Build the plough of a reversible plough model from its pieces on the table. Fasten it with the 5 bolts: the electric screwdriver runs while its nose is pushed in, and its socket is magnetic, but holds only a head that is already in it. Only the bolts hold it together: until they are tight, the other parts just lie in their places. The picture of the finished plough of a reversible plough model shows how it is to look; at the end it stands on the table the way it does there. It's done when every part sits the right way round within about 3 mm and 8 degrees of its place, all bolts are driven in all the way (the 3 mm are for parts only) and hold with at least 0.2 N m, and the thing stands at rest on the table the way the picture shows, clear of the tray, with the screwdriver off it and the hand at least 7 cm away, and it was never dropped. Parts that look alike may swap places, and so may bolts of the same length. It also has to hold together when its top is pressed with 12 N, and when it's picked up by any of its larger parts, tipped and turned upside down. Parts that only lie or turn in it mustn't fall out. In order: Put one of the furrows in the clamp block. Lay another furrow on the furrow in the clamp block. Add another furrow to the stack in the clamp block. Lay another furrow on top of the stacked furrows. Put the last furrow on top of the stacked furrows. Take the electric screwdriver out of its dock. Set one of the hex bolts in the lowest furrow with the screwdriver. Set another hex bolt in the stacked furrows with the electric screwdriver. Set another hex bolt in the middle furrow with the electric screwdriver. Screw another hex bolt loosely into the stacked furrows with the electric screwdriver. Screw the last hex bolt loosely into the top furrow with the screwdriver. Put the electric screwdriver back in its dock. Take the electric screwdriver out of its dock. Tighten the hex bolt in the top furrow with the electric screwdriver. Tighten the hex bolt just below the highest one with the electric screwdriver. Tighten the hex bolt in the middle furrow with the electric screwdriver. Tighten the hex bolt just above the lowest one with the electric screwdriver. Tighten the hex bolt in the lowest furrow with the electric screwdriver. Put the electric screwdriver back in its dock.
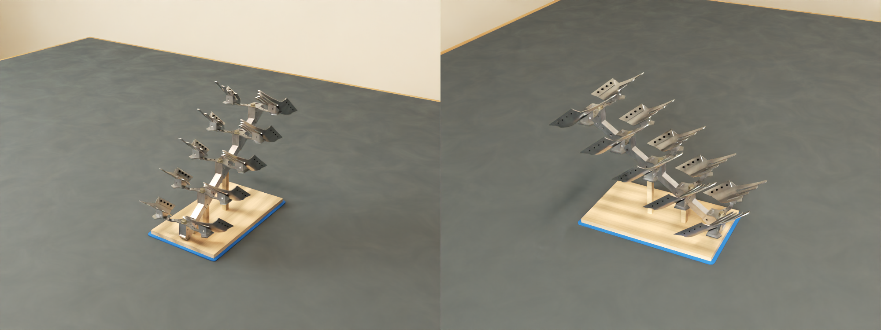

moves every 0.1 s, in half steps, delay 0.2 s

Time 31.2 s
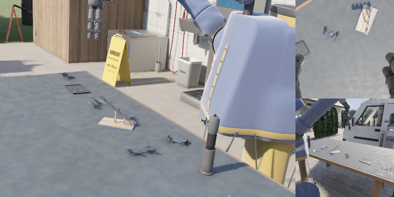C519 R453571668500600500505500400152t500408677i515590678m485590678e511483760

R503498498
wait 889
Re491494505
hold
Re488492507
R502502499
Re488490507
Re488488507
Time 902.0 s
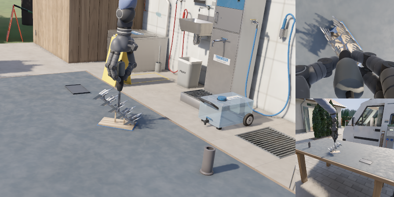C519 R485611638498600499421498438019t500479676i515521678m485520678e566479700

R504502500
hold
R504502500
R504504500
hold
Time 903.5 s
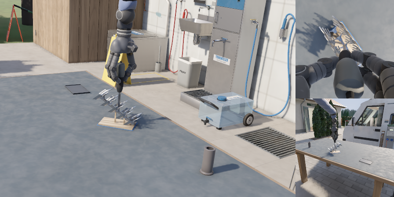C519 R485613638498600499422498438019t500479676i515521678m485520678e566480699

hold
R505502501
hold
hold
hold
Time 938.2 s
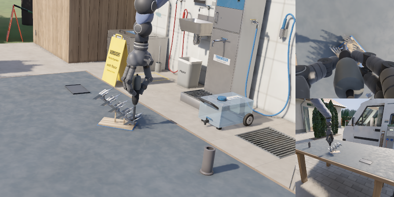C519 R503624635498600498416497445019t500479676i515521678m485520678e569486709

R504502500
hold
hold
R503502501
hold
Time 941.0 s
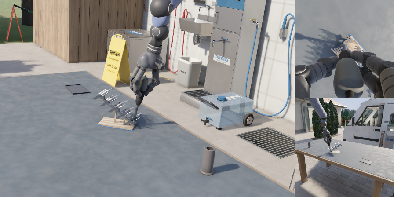C519 R511625634475597503419481445019t500479676i515521678m485520678e572486717

R529510494503500521500
R518506499503500512500
R507502500m500485495
R503496501501500502500
R504492500
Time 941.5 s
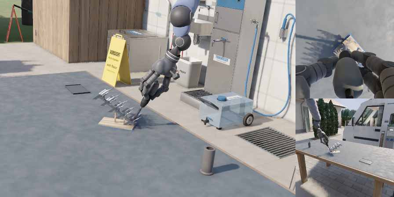C519 R517627632458591506424468444019t500479676i515521678m485519677e572487717

R506488499i500483493
R508480498
R512470497
R515468498
R514470496
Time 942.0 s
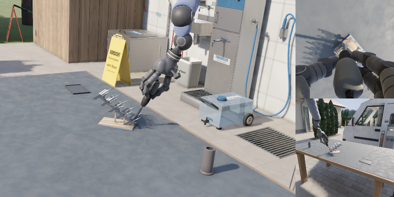C519 R518625632458590506424468444019t500478676i515521678m485520678e572486718

R514474496
R510482497
hold
hold
hold
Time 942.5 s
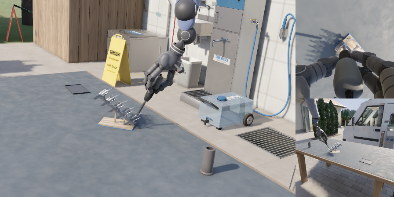C519 R521619632458590506424468444019t500478676i515521678m485520678e573485720

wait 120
Rm500484494
hold
hold
hold
hold
hold
hold
hold
hold
hold
hold
hold
hold
hold
hold
hold
hold
hold
hold
hold
hold
hold
hold
hold
hold
hold
hold
hold
hold
hold
hold
hold
hold
hold
hold
hold
hold
hold
hold
hold
hold
hold
hold
hold
hold
hold
hold
hold
hold
hold
hold
hold
hold
hold
hold
hold
hold
hold
hold
hold
hold
hold
hold
hold
hold
hold
hold
Ri500483494
hold
hold
hold
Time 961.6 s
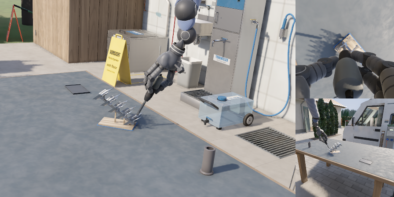C519 R521619632458590506424468444019t500478676i515521678m485520678e573485719

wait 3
R502486499
R503472498e500488504
R509454488499500498500
R520442471498500497500
R530444454499500494500e488480472
R542460435499502491500
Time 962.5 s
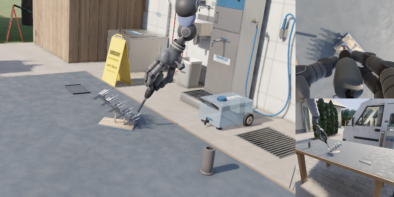C519 R521613630458591505424468444019t500478676i515521678m485520678e572481720

R547472423500502488500
R550474416498502489500
R552480420498502489500e480496432
R552480420498502489500
R552478420498502489500
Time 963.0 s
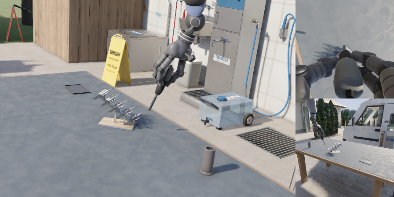C519 R534605609467594504420475445019t500478676i515521678m485519678e567479704

R552478420497500488500e486498434
R551478418497500488500
R550478421497502488500
R549476419498502489500e492498432
R552482420498500489500e493480423
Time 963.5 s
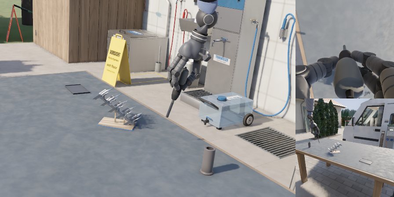C519 R546600589477597502418481446019t500478676i515521678m485519678e563478685

R553482417497500488500e495468419
R551484418497502488500
R549482419498502489500e499498433
R550482423498500489500
R546482425497500490500
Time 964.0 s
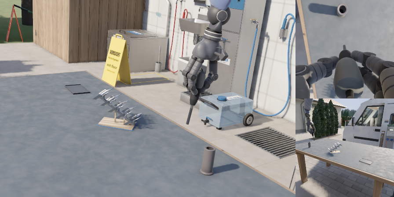C519 R560597566488599501415490448019t500478676i515521678m485519678e561473663

R545490431497502490500e504508444
R537506445498502492500
R525526464499500494500
R515534482
R508532493
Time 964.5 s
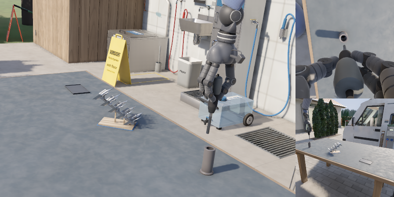C519 R570597548496600499414496449019t500479676i515521678m485519678e562476649

R502518499
R504506502
hold
hold
hold
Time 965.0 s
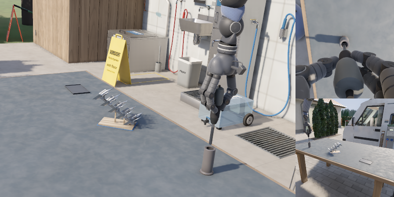C519 R571604547497600499414497449019t500479676i515521678m485519678e562480648

hold
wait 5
R503496498
hold
hold
hold
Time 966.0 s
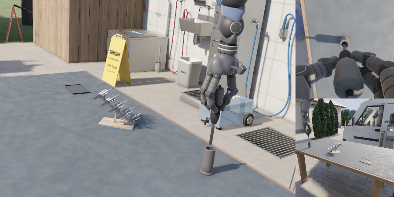C519 R571604546497600499414497449019t500479676i515521678m485519678e562480648

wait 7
R503506501
R504522500498502501500e501514502
R504536500
R503544501
R504550500i500483493
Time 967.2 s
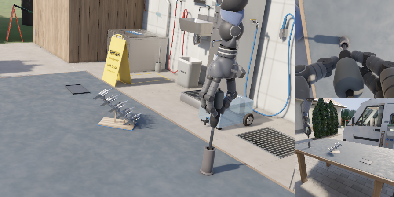C519 R571609546497600498414496449019t500479676i515521678m485519678e562483648

R503550498e503532493
R504548500
R503542501m500485494
R502530499
R504522500
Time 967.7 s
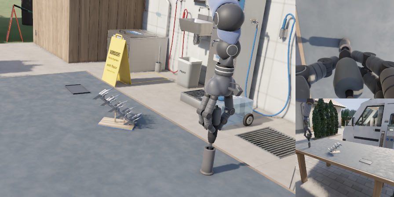C519 R571623546497600498414496449019t500479676i515521678m485519678e564492646

R504514500
R503510501
R503506501e502504499
hold
hold
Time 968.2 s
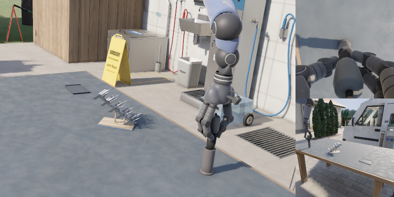C519 R571629546497600498414496449019t500478676i515521678m485519678e564495645

hold
hold
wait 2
Rt500515495i500488496m500489497
Rt500504499i500496499m500497499
Rt500499500i500501500m500501500
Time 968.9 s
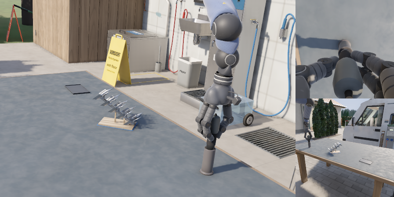C519 R571629546497600498414496449019t500478676i515521678m485519678e564495645

Rt500498500i500502500m500502500
R502496499t500497500i500503500m500503500
Rt500497499i500504499m500505499
Rt500487499i500513500m500514500
R503498501t500481500i500520500m500521500
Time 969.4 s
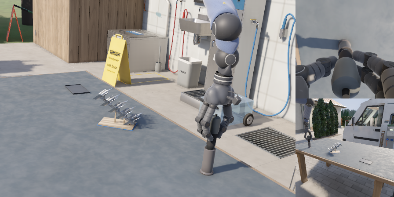C519 R571629546497600498414496449029t500473677i515525678m485524678e564495645

Rt500479500i500521500m500521500
Ri500514500m500514500
hold
Rt500498500
hold
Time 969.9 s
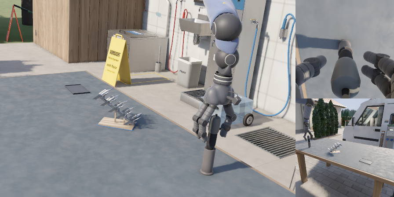C519 R571629546497600498414496449074t500451676i515548678m485547678e564495645

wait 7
R504488500
R504474500
R504456500
R503438501e495466510
R503424501
